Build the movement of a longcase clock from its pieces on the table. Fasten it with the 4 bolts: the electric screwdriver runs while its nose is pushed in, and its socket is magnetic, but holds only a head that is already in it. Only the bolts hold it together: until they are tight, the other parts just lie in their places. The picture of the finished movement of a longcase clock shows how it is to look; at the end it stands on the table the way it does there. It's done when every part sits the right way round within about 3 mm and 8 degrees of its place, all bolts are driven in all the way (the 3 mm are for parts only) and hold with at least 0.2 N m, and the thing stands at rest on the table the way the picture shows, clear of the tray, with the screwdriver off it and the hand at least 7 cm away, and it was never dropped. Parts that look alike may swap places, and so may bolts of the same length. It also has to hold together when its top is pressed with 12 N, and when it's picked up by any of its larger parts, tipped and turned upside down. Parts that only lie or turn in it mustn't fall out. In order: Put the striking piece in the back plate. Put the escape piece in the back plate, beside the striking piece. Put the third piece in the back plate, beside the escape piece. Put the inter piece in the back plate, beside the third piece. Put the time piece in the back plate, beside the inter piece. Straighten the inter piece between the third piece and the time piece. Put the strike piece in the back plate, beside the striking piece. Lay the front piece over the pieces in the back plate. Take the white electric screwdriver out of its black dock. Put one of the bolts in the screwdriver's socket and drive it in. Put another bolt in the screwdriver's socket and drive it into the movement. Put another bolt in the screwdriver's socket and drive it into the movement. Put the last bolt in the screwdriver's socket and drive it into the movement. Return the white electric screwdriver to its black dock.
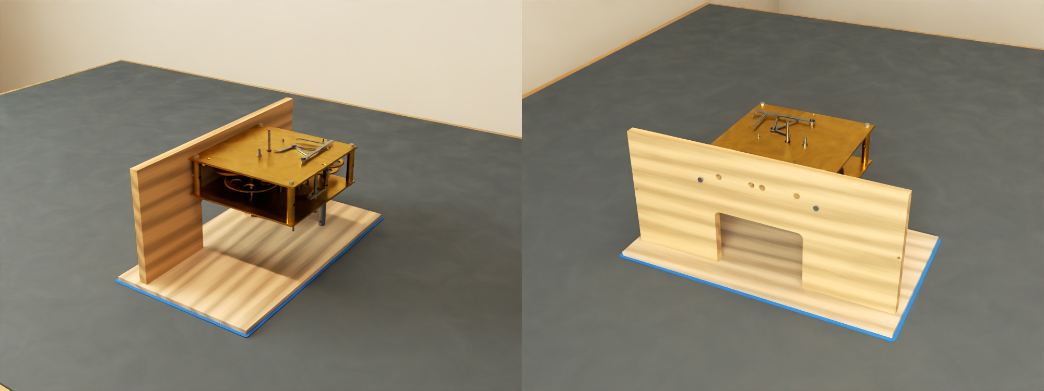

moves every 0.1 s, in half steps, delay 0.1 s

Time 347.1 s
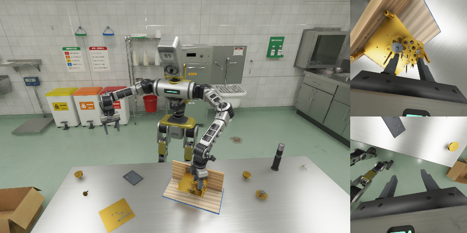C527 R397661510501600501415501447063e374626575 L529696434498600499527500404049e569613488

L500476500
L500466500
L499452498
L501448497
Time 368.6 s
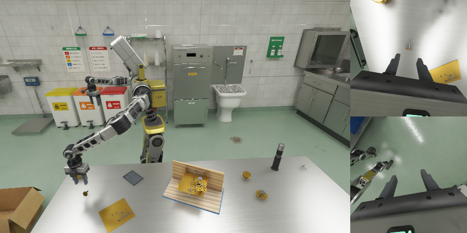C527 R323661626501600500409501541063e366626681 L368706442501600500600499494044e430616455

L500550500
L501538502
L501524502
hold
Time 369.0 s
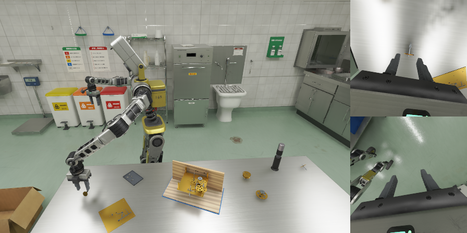C527 R323661626501600500409501541063e366626681 L368716443501600500600499496044e426622457

hold
hold
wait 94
L502504499500498500500
L501520497500496500500
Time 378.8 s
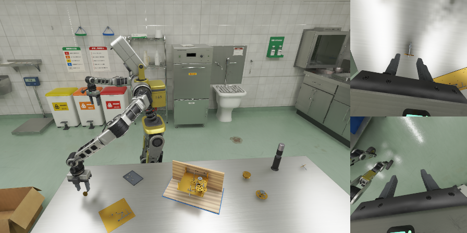C527 R323661626501600500409501541063e366626681 L368716442501600500600499496044e426622457

L501534497500494500500
L502534499500494500500
L502526499
L501518502501498502500
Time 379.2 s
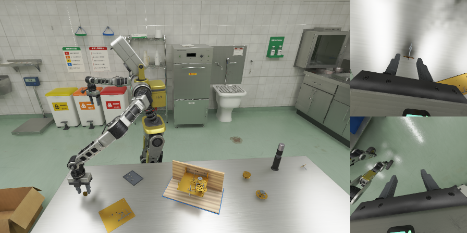C527 R323661626501600500409501541063e366626681 L368722442501600500600499500044e424626458

L501514502
hold
L499502498
L499500498499500498460
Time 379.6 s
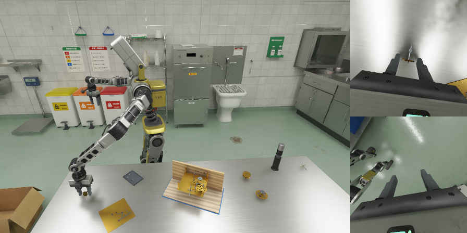C527 R323661626501600500409501541063e366626681 L368725442500600501600500501044e424628459

L500500500499500498460
L500500500500500500470
hold
hold
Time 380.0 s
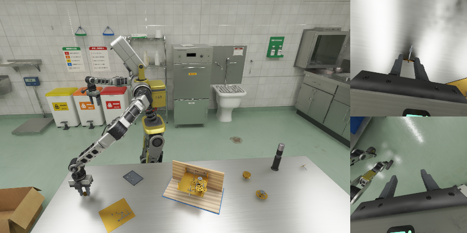C527 R323661626501600500409501541063e366626681 L368725442501600500600499501030e423628459

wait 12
L500494500
L502484499
L502468499
L502454499e516468488
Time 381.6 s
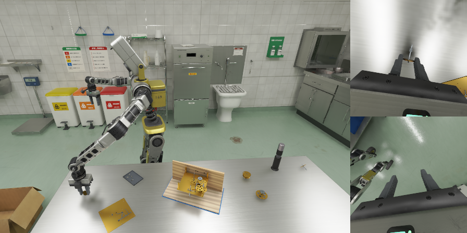C527 R323661626501600500409501541063e366626681 L369723442501600500600499501029e424627459

L500452500
L500460500
L501474502
hold
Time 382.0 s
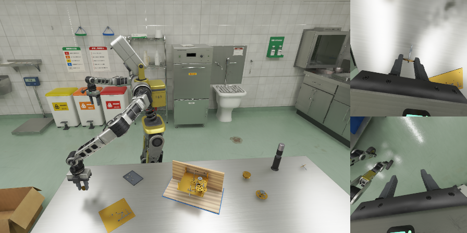C527 R323661626501600500409501541063e366626681 L369713442501600500600499501029e428621456

hold
hold
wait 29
R501498495498500501503 L498494504501500502500
R505496478495502499500e495492496 L494480518509498504500
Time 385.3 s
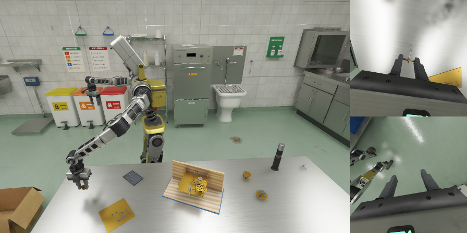C527 R323661626501600500409501541063e366626681 L369713442501600500600499501029e428620456

R512494458490502499491 L492464533518498506500
R517488436486504499500e484498482 L488446547527496510500
R521482419482506497493 L484434559535494512500
R525480410479506496500 L485428565539494514500
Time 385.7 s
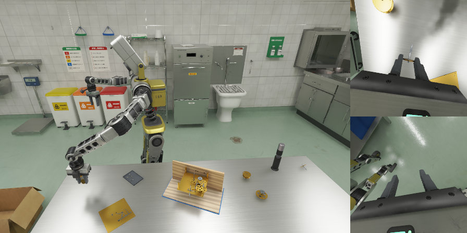C527 R326659618501600493410504543057e364625679 L367705449496599513600504504029e432617454

R526482407478506495496 L486426569539496514500
R523482407476506496500 L487424571541496513500
R523482407477506497495 L485422572541496510500
R525480406479506496500 L485420572541496510500
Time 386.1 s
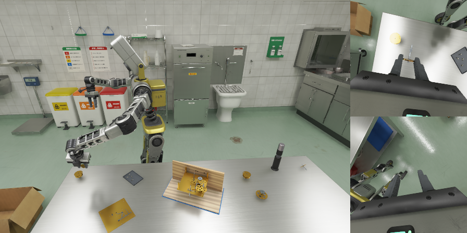C527 R331655597504597477412515546048e359628670 L364689464485590540599512510029e439615453

R527478406478506495496 L484420570539494511500e517488497
R530478410478506495500 L486420569539494511500
R530478410478506495495 L486422567539496511500
R527480409478506495500e486510454 L485428560538498509500
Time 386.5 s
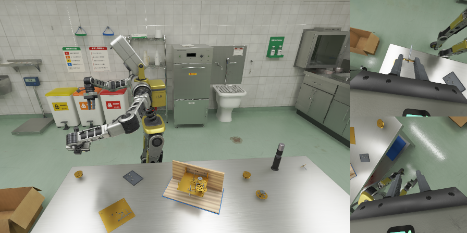C527 R337650576506592461415525547039e354631660 L360671480476573564597516518029e443613452

R524480408478506495496 L486436550533498508500
R524478408478506495500 L491454536525498506500
R526478407478506495495 L496472521515498505500
R526480407478506495500 L499486510507500503500
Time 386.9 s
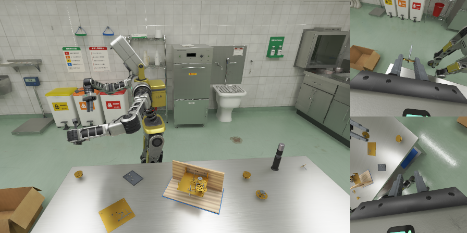C527 R343646556508584446419536545030e351633648 L357657491470553579596517524029e444613452

R525480410477506493496
R526478412477504493500
R525478410478504495496
R526478407478504495500
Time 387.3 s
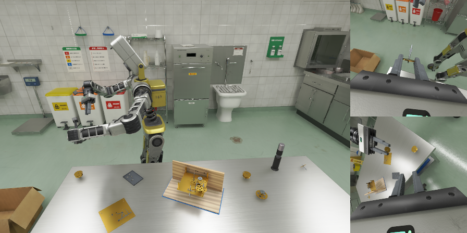C527 R349641536509573433423548542021e351636635 L357655492470551581595518525029e445613452

R524484413480504494500
R520496425485504495500
R514508438491502496497
R511516449495502499500
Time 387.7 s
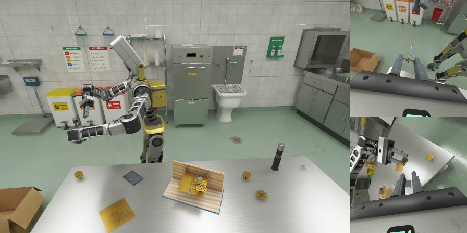C527 R354638516510563423426557537017e353639621 L357655492470551581595518525029e445613452

R506522456496502500500
R506526459
R504526465
R503522470
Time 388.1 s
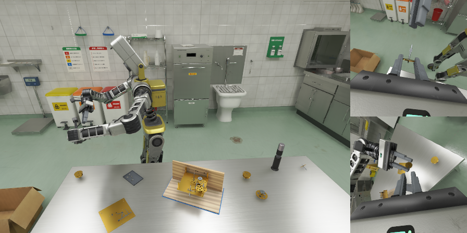C527 R356642506510560421427559535014e356641614 L357655492470551581595518525029e445613452

R503516477
hold
hold
R500500500
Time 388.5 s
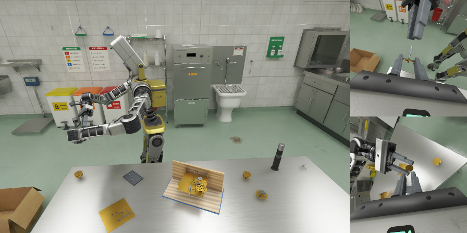C527 R357646501510560421427558535014e358642610 L357655492470551581595518525029e445613452

R500500500
hold
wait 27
R501508495
R503516486
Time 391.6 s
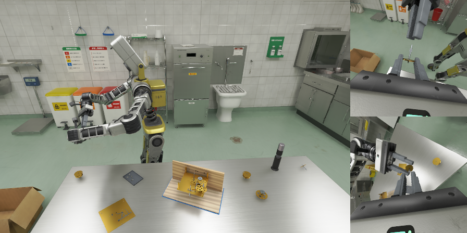C527 R357646501510560421427558535014e358642610 L357655492470551581595518525029e445613452

R503518482
R503516482
R503514486
R501512490
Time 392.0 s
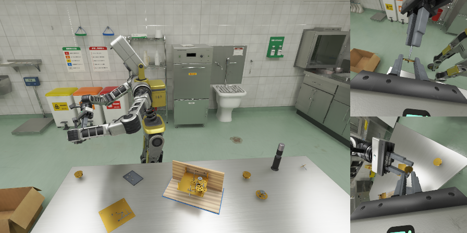C527 R357649498510560421427558535014e359642608 L357655492470551581595518525029e445613452

R499510491
R501508490
R500504493
hold
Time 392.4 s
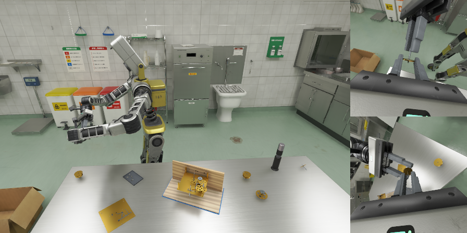C527 R358652495510560421427558535014e360643606 L357655492470551581595518525029e445613452

hold
R500500500500500500486
hold
hold
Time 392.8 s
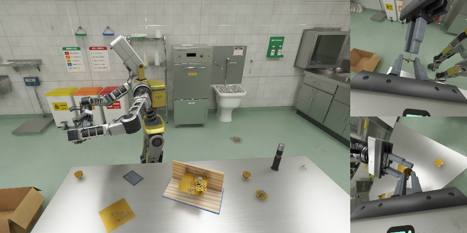C527 R357652495510560421427558535012e360643606 L357655492470551581595518525029e445613452

hold
hold
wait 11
L500500500500500500515
L500500500500500500511
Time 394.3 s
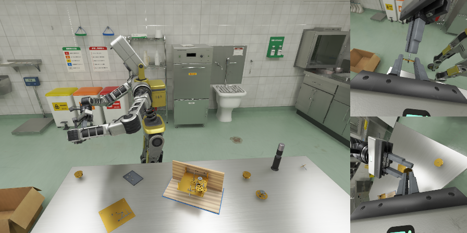C527 R357652495510560421427559535005e360643606 L357655492470551581595518525034e445613452

hold
hold
hold
L503496493
L505492485
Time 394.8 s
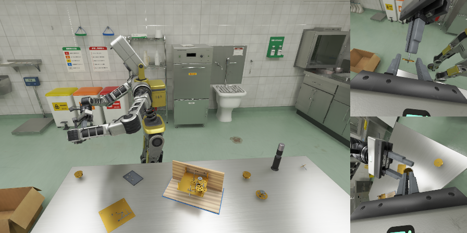C527 R357652495510560421427558535005e360643606 L357655492470551581595518525040e445613452

L506488480
L507486477
L508482472
L511480468
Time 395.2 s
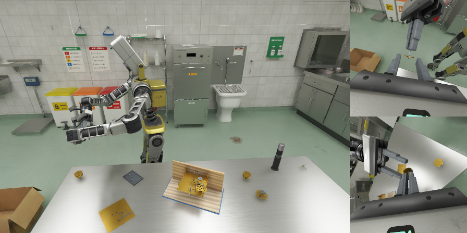C527 R357652495510560421427558535005e360643606 L359652487470551581595518525040e446613452

L510482473
L506486480
hold
L501498497
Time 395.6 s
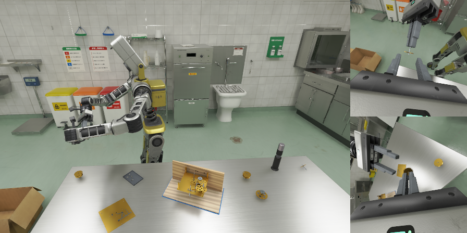C527 R357652495510560421427558535005e360643606 L361649482470551581595518525040e447612452

hold
hold
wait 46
R497500511502500499500 L500504500495496491500
R493502527505504497500 L501510502485490479500
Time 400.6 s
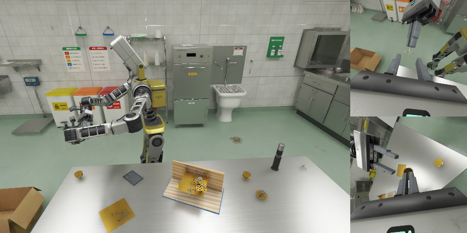C527 R357652495510561421427558535005e360643606 L361649482470551580595517525040e447612452

R488504549509508492500 L502512503477486470500
R483502573512510488500e482502555 L504514502472480465500e495480499
R479502590513512487500 L503516501468476463500
R478502595513512487500 L503516501467476464500
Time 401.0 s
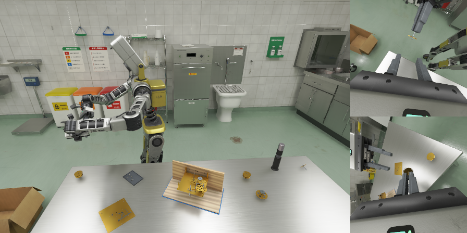C527 R354652508509565425433560544005e358644614 L361652482475571565593500536040e447609452

R477504593513512487500 L504516500468474466500
R476506592515514486500 L504514500467472469500
R477506593516514488500 L503512501466470471500
R478506595514514489500 L503510501465468472500
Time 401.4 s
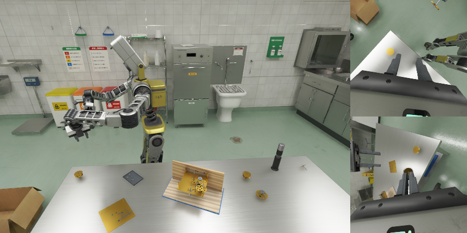C527 R349653529508572431445560557005e355645629 L362655482485590540582489556040e443606452

R477504598514516489500 L503510501464468475500
R477504598514516489500 L504510500463468478500
R476506596514516489500e507484573 L504510500465470481500
R475508597514516489500 L503508498473476486500
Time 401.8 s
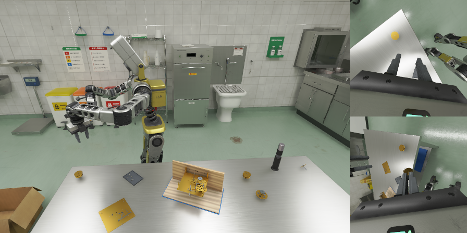C527 R344654551506579438457558569005e356644645 L363657482496599511564494576040e435604453

R476506596514516489500 L502504499483484491500
R481506596515516491500
R481506596514516492500
R478504595514516492500
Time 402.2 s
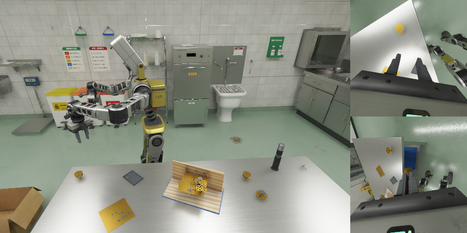C527 R339656572505584447471552580005e359640661 L363658482500600500556500583040e430602454

R474504595514518492500
R473504594514518492500
R475504594514518492500
R476502596515518493500
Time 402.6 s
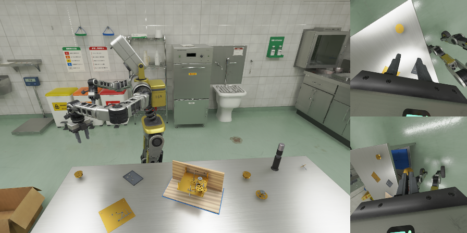C527 R334657593503589455486545588005e365636675 L363658482500600500556500583040e430602454

R476502596515518493500
R475502594513518494500
R477502593513520494500
R480504594513520494500
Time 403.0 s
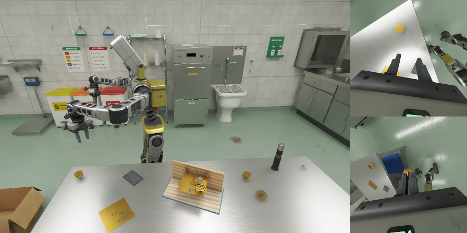C527 R328657615502593463501537593005e371630685 L363658482500600500556499583040e430602454

R479506597514518496500
R478504595514518496500
R478502595512520497500
R478502595512520497500
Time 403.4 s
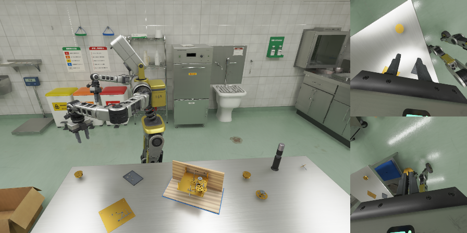C527 R323658636501596473516527595005e378624693 L363658482500600500556499583040e430602454

R481502596513520499500
R481502596515520498500
R478502595513520499500
R478502595513520499500
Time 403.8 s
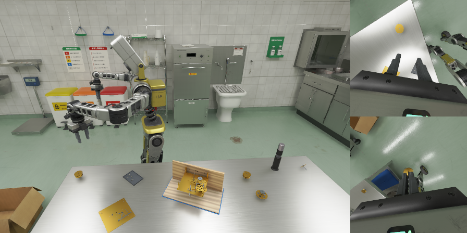C527 R319658657499598482531517594005e383619697 L363658482500600500556500583040e430602454

R477502598513520499500
R476502599512520500500
R474502600513520502500
R477504598513520502500
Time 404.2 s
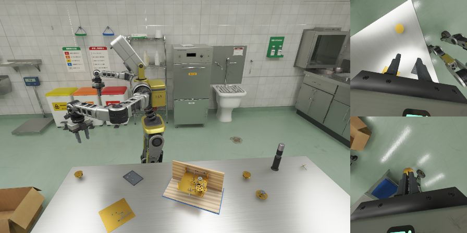C527 R314659679497600492545509589005e385617698 L363658482500600500556500583040e430602454

R479504592513520502500
R477502586513518502500
R480502568511514503500
R487502545508510502500
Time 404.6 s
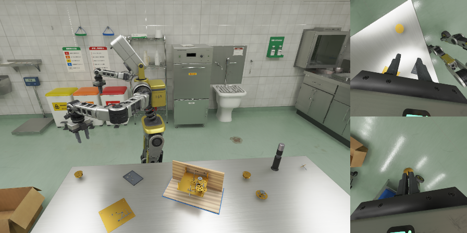C527 R309660700496600501557502582005e383618697 L363658482500600500556500583040e430602454

R493500523
R496500509503502501500
hold
hold
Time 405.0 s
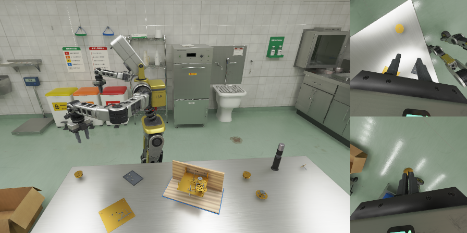C527 R307660704495600504560500580005e381618696 L363658482500600500556500583040e430602454

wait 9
B499500500
B495500500
B489500500
B483500500
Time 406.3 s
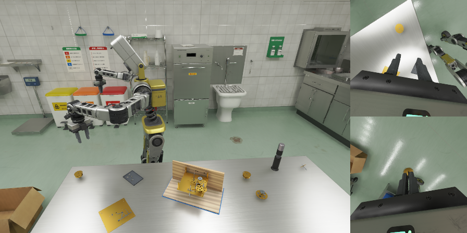C527 R308660704495600504560500580005e382618696 L364658482500600500556499583040e431602455

B477500501
L502500499 B472500501
R502500499 B466500501
B461500500
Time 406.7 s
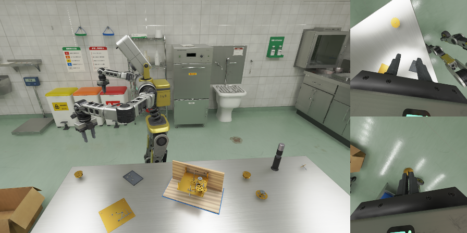C527 R317660707495600504560500580005e391618699 L373658485500600500556499583040e440602457

B456500501
B452500501
R500498500 B447500501
B443500501
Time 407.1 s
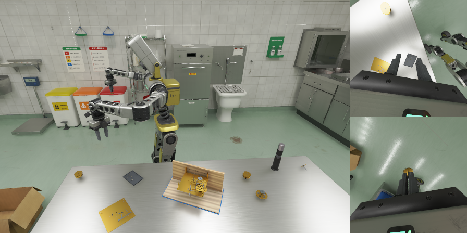C527 R335660711495600504560500580005e409618704 L392658489500600500556499583040e459602462

R500500500 B440500501
B437500501
B435500501
B433500502
